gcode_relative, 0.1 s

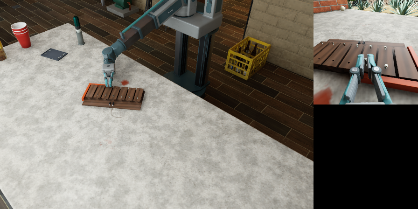R 840 139 43, 64 75 -19, 76 -65 -1, 6. Base. Camera 1465 1122 936, -52 -51 -68, -70 72 0

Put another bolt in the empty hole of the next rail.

G91 G1 X0.0 Y0.0 Z-1.5 A0.0 B0.0 C0.0 S0.3
